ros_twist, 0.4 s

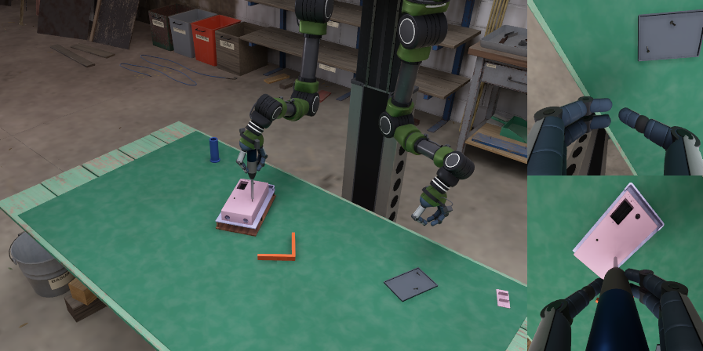R 523 -139 240, 0 -2 -100, -97 25 -1, 26, tips 0 -22 145, 12 21 146, -12 21 146. L 265 440 133, 0 -1 -100, 87 -50 0, 8, tips 0 13 130, 12 -12 131, -12 -12 131. Base. Camera 1633 961 1231, -61 -57 -55, -68 73 -1

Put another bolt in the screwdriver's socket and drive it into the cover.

right_twist: {linear: {x: 0.001, y: -0.001, z: -0.012}, angular: {x: 0.00, y: 0.00, z: 0.00}}
right_gripper: {position: 0.011}
right_thumb: {thumb_x: 0.000, thumb_y: 0.000, thumb_z: 0.000}
right_index: {index_x: 0.000, index_y: 0.000, index_z: 0.000}
right_middle: {middle_x: 0.000, middle_y: 0.000, middle_z: 0.000}
left_twist: {linear: {x: 0.000, y: 0.000, z: 0.000}, angular: {x: 0.00, y: 0.00, z: 0.00}}
left_gripper: {position: 0.009}
left_thumb: {thumb_x: 0.000, thumb_y: 0.000, thumb_z: 0.000}
left_index: {index_x: 0.000, index_y: 0.000, index_z: 0.000}
left_middle: {middle_x: 0.000, middle_y: 0.000, middle_z: 0.000}
cmd_vel: {linear: {x: 0.000, y: 0.000}, angular: {z: 0.000}}
